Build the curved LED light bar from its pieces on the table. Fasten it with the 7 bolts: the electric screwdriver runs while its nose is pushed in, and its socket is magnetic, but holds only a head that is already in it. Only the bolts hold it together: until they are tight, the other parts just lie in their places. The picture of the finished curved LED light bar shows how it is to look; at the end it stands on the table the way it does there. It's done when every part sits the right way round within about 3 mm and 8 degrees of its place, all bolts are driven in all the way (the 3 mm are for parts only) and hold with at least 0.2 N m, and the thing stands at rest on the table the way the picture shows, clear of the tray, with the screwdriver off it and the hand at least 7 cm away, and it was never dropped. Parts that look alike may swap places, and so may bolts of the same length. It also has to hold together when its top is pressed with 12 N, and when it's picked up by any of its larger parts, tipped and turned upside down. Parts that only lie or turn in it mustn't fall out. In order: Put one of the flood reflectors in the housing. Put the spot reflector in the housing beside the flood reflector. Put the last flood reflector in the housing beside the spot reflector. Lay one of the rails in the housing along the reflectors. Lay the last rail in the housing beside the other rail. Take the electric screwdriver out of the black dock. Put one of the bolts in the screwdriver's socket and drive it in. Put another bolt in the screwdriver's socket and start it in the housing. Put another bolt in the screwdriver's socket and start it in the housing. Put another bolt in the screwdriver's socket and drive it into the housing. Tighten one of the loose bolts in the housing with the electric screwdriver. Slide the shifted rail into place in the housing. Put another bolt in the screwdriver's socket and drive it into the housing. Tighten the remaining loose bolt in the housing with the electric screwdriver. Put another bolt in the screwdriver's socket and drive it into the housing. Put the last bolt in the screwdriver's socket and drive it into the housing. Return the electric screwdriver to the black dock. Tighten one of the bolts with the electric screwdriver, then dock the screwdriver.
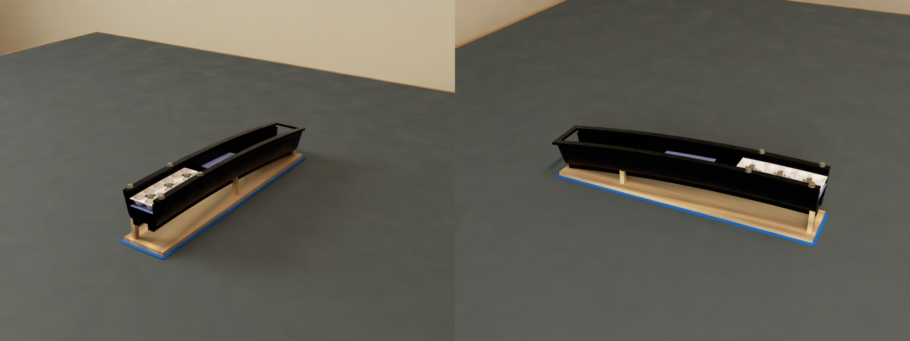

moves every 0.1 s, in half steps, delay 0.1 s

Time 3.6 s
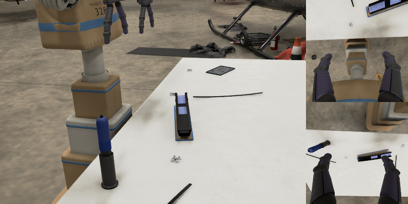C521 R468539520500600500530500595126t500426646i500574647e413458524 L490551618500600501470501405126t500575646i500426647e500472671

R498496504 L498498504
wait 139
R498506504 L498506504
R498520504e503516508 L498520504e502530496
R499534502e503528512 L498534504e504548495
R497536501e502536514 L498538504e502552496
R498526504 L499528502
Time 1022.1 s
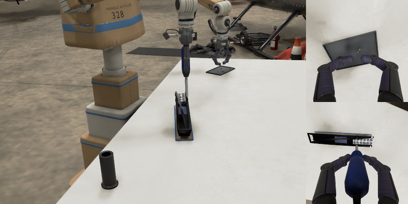C521 R526583571498600497504503600026t500478646i500520646e474500582 L587623709499600500582501557017t500517630i500484631e553528743

hold
hold
hold
hold
hold
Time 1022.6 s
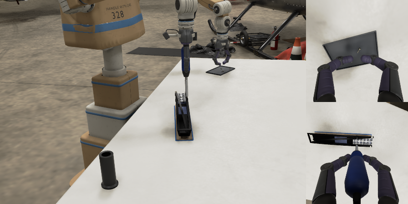C521 R526583571498600497504503600026t500478646i500520646e474500582 L587623709499600500582501557017t500517630i500484631e553528743

hold
hold
hold
hold
hold
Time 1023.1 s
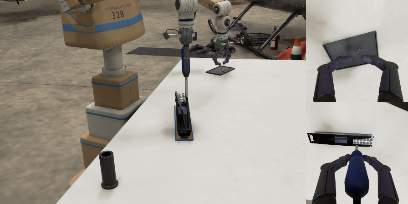C521 R526583571498600497504503600026t500478646i500520646e474500582 L587623709499600500582501557017t500517630i500484631e553528743

hold
hold
hold
hold
hold
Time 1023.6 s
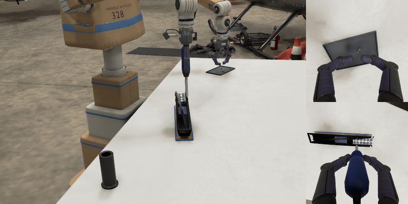C521 R526583571498600497504503600026t500478646i500520646e474500582 L587623709499600500582501557017t500517630i500484631e553528743

hold
hold
hold
hold
hold
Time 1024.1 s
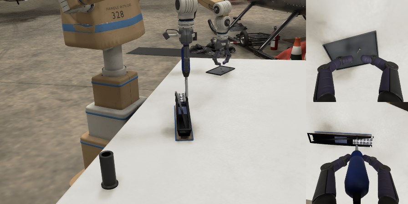C521 R526583571498600497504503600026t500478646i500520646e474500582 L587623709499600500582501557017t500517630i500484631e553528743

hold
hold
R493500501t500522491i500467483
R493504501t500527487i500461477
R494510499t500528487i500460477
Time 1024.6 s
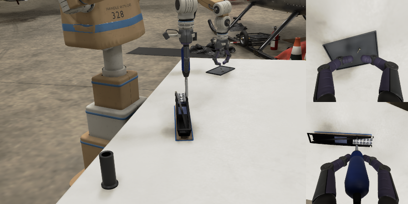C521 R526583571498600497504503600026t500478646i500520646e474500582 L587623709499600500582501557017t500517630i500484631e553528743

R496512500
Ri500460477
R494508499
R494510499
hold
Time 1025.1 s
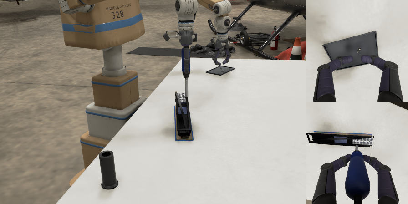C521 R526585571498600497504503600025t500479645i500520646e474501582 L587623709499600500582501557017t500517630i500484631e553528742

R493510501
hold
R493512501
hold
hold
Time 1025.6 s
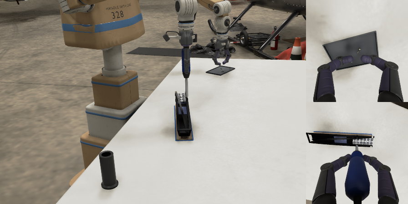C521 R526585571498600497504504600025t500479645i500520645e474501581 L587623709499600500582501557017t500517630i500484631e553528742

Rt500527488
R493512501
hold
hold
R493512501
